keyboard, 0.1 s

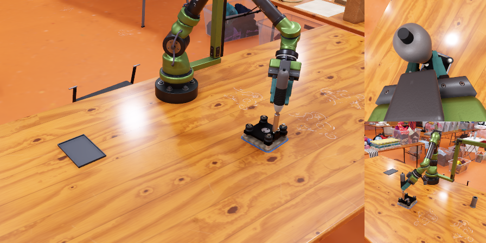R 309 651 1137, -18 77 -62, -96 0 27, 33. Camera 815, 1 54 84, 100 -1 0

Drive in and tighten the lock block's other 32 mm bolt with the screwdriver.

> x33
